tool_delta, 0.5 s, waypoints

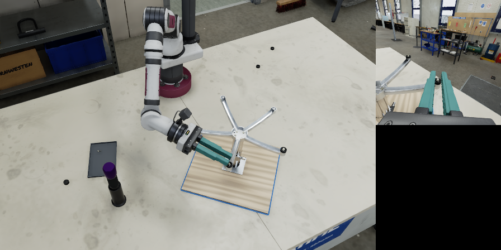R 106 788 567, 87 20 -44, -45 -3 -89, 12. Camera 1014, 0 75 66, 100 0 0

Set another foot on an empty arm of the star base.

R506500494500500500502
